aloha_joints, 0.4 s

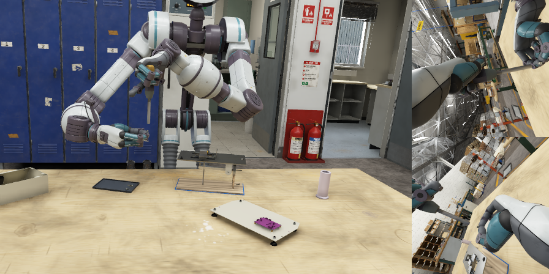R joints 39 39 -16 79 123 -58 13, 738 -253 227, -16 99 -2, 98 16 -14, 0, tips 24 49 133, 28 65 135, 9 56 79. L joints 70 0 -56 97 -9 -71 -21, 797 -225 401, 85 33 -40, -40 91 -11, 0, tips 84 -118 98, 31 -43 86, 7 -46 75. Torso joints 517. Base. Camera 1966 -312 532, -95 20 -24, 19 98 6
[1.217, -0.004, -0.978, 1.693, -0.153, -1.242, -0.366, 0.00, 0.084, -0.118, 0.098, 0.031, -0.043, 0.086, 0.007, -0.046, 0.075, 0.684, 0.678, -0.271, 1.375, 2.142, -1.017, 0.226, 0.00, 0.024, 0.049, 0.133, 0.028, 0.065, 0.135, 0.009, 0.056, 0.079, 0.517, 0.000, 0.000, 0.000]

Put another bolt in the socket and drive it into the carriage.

[1.218, -0.005, -0.976, 1.693, -0.149, -1.245, -0.367, 0.00, 0.083, -0.118, 0.099, 0.032, -0.044, 0.082, 0.007, -0.049, 0.071, 0.684, 0.679, -0.272, 1.382, 2.141, -1.014, 0.233, 0.00, 0.026, 0.057, 0.130, 0.029, 0.059, 0.132, 0.009, 0.056, 0.079, 0.518, 0.000, 0.000, 0.000]
